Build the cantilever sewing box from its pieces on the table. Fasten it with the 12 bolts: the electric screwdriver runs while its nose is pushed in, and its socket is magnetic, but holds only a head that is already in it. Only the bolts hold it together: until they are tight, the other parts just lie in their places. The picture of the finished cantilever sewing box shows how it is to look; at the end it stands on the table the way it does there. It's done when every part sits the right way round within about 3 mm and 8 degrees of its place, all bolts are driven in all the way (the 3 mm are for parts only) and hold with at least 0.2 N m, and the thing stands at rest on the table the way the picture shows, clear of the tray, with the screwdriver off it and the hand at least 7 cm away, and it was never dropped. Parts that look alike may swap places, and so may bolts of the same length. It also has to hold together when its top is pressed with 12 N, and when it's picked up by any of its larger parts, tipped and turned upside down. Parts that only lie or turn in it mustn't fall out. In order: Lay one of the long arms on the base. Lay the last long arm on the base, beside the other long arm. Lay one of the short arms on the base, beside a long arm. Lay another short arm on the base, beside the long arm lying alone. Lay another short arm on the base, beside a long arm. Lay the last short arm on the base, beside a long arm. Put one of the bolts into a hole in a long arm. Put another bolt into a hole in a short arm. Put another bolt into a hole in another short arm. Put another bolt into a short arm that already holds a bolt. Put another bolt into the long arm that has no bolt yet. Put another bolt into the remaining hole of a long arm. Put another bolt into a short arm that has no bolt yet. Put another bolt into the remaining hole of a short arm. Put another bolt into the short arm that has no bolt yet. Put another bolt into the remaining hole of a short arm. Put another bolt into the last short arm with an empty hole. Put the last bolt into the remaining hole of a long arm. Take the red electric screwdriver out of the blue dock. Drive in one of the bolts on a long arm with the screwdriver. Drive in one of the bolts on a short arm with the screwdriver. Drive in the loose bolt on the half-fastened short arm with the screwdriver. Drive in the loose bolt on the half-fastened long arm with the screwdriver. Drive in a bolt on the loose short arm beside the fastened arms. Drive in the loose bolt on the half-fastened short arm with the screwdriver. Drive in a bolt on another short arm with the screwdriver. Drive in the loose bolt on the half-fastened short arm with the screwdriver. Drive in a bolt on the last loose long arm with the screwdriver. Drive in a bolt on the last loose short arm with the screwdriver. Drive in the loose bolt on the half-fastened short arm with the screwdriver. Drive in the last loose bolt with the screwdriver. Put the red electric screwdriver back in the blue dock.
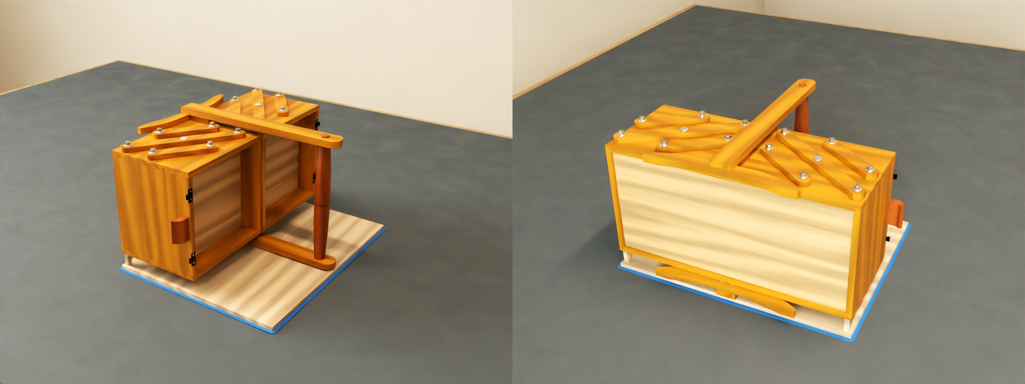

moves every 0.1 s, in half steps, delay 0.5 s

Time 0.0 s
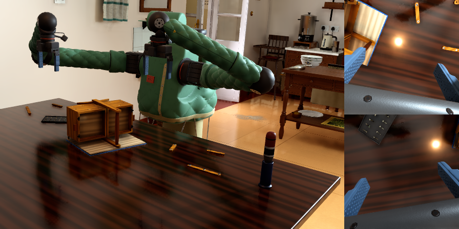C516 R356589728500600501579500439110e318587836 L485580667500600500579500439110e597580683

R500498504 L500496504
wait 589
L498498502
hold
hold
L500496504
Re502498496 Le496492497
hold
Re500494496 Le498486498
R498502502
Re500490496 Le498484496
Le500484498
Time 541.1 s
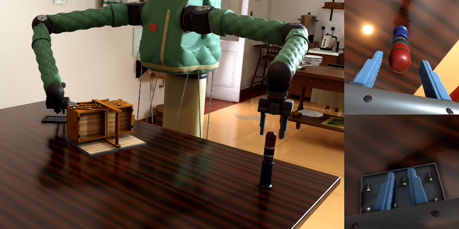C516 R360651764493567574600500510020e324545822 L589613586500600500592500462059e632533705

R500510502
hold
hold
R500502504500500500488
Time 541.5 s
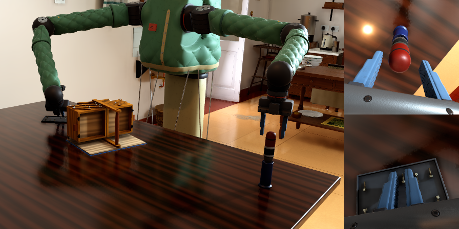C516 R360655764495567574600500506012e325548822 L589613586500600500592500462059e632533705

hold
hold
hold
hold
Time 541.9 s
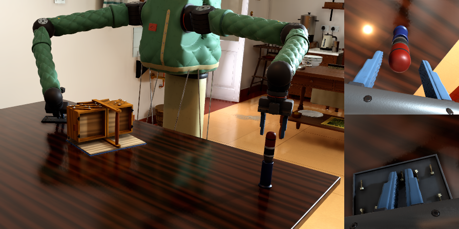C516 R360657764496567574600500505012e325549822 L589613586500600500592500462059e632533705

hold
hold
hold
hold
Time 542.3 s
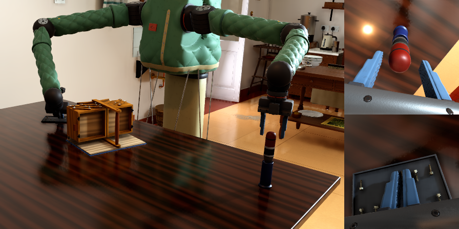C516 R360657764496566575600500505006e325549822 L589613586500600500592500462059e632533705

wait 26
R498498504
R502482500
R509458491496500500500
R527436473490502503500
R543426458485502506500e507462473
R554426447475504511500
R558430443465506514500
R562432442460508515500
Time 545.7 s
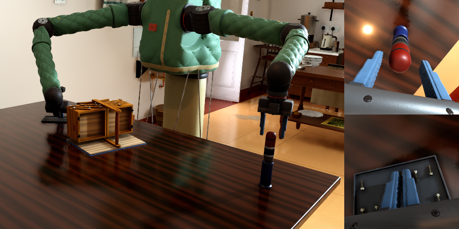C516 R360655763496567574600500505006e325549822 L589613586500600500592500462059e632533705

R560436444460508515500
R562438442459508513500
R560442442459508511500e513466472
R562446444459510511500
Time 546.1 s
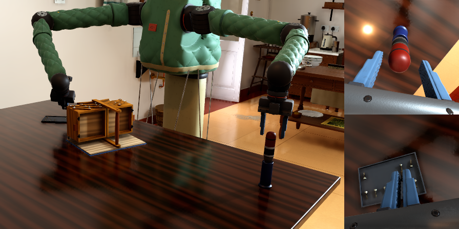C516 R370641754493576564600507503006e324540820 L590613586500600500592500462059e632533705

R563446442457510511500
R565448440457510509500
R563450438457510507500
R561454438458510505500
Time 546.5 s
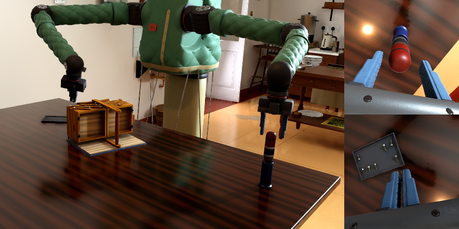C516 R383628741486591540598518493006e325532818 L589613586500600500592500462059e632533705

R567456438456510503500
R570458433456510503500
R571464435456508501500
R571470437456508501500
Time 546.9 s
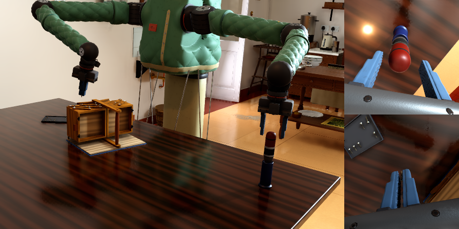C516 R396617727481597512596521480006e327525814 L589613586500600500592500462059e632533705

R571478439458508499500
R571490435460508499500
R567504436466506498500
R554522445476504499500
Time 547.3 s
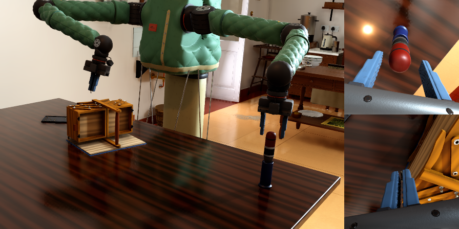C516 R410608713478596483593516467006e331523806 L589613586500600500592500462059e632533705

R540536461486502500500
R522540479
R507534495
R500518502
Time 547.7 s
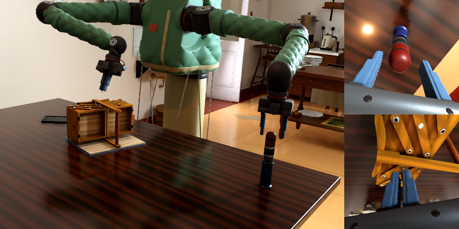C516 R426605699476587457591504458006e338526797 L589613586500600500592500462059e632533705

hold
hold
hold
hold
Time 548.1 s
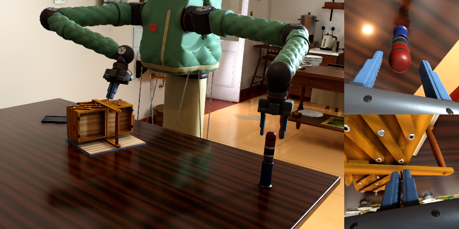C516 R433613691476583450590501457006e345533789 L589613586500600500592500462059e632533705

hold
hold
hold
hold
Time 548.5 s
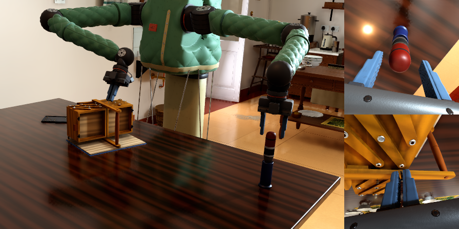C516 R433614691476583450590501457006e345535788 L589612586500600500592500462059e633533705

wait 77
R502500504500500498500
R502504504498500496500
R502504504
R500504504
R500502504
R500502504
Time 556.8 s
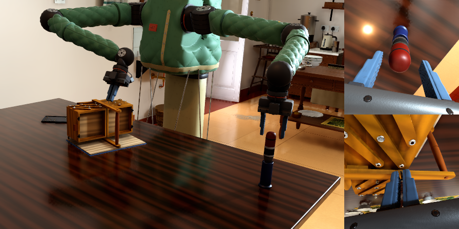C516 R433614691476583450590501457006e345535788 L589613586500600500592500462059e632533705

R500502504
hold
R498498502
R500498500
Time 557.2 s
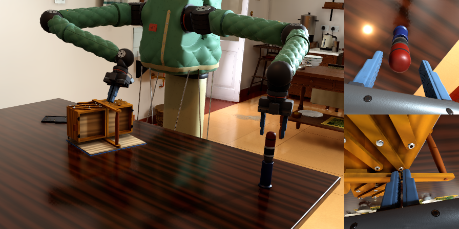C516 R433616691477583449590499457006e345536789 L589613586500600500592500462059e633533705

R502498502
hold
hold
R500498504
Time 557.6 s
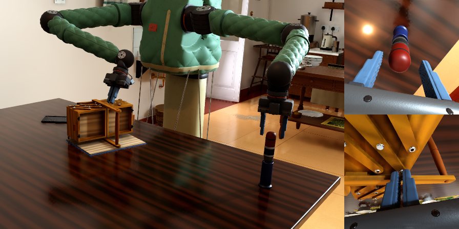C516 R433617691477583449590499457006e345537789 L589613586500600500592500462059e632533705

R498500504
hold
R498500502
R500498502
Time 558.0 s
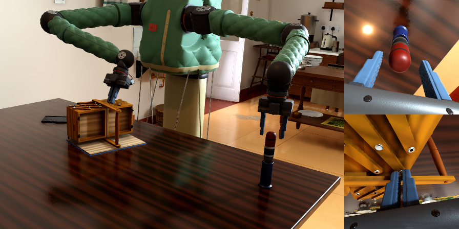C516 R434617691477583449590499457006e345537789 L589613586500600500592500462059e632533705

hold
hold
hold
hold
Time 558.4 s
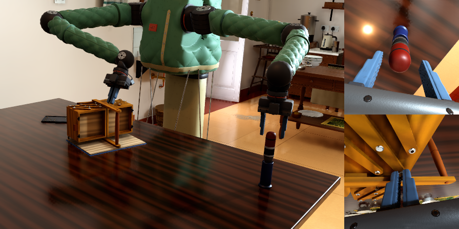C516 R434617691477583449590499457006e345537789 L589613586500600500592500462059e632533705

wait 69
R500498504500500500514
R500498504500500500504
hold
hold
hold
R498496502
R497486504
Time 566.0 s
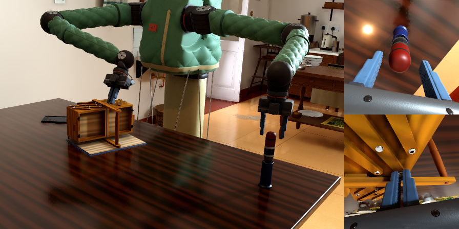C516 R434618691477583449590499457006e345537789 L589613586500600500592500462059e632533705

R491466509
R475456525504498502500
R447464547510498503500
R423476564519496506500
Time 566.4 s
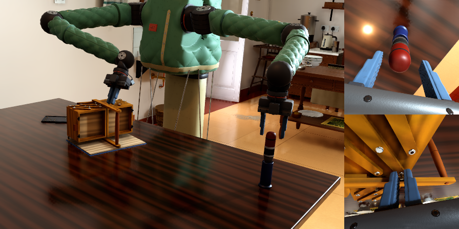C516 R434618691477583450590499457009e345538789 L589613586500600500592500462059e632533705

R410488571527494509500
R410498571535492510505
R412506573539490509500
R414508571541490507500
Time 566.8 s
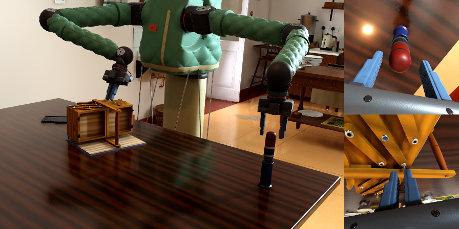C516 R431612693477584450591500457009e343534791 L589613586500600500592500462059e632533705

R414512571541490507500
R414516571539490505500
R416522571539490503500
R412524571541490503503
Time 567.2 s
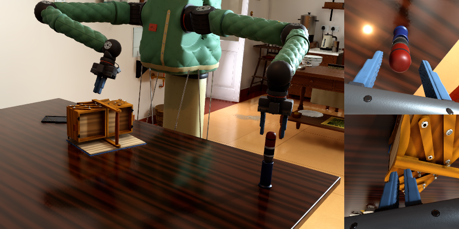C516 R414610707474590465592512462015e333525803 L589612587500600500592500462059e633533705

R415524567540490501500e492494517
R415526567540490501504
R419528566540490499500
R424534568540490497500
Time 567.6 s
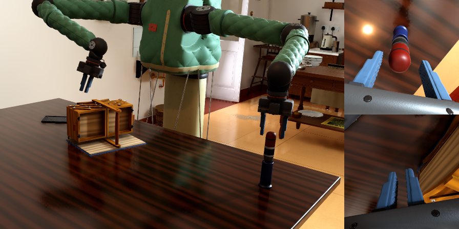C516 R396613721471595489594525475014e327519813 L589613586500600500592500462059e632533705

R421540566540490497500
R419546564542490495500
R425548559539492493500
R429554559537492493504e505532487
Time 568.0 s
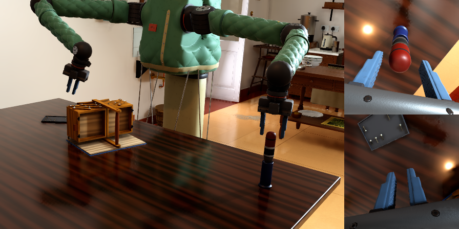C516 R377618736470594515595531491018e323517822 L589613586500600500592500462059e632533705

R434560552535494494500
R441566545530494494500
R456570536520496496500
R471562524512498497500
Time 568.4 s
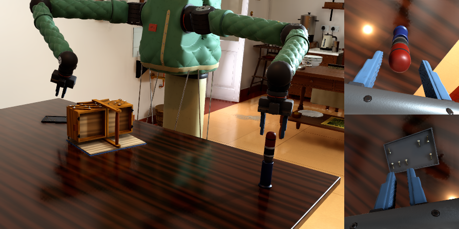C516 R361627749471587539596528507018e321521826 L589613586500600500592500462059e632533705

R484550514
R493532507
R498514504
R500502502498500500503
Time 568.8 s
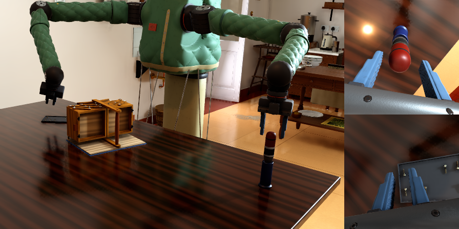C516 R347640760473576559596520518022e321528826 L589613586500600500592500462059e632533705

hold
R500498502500500500494
hold
hold
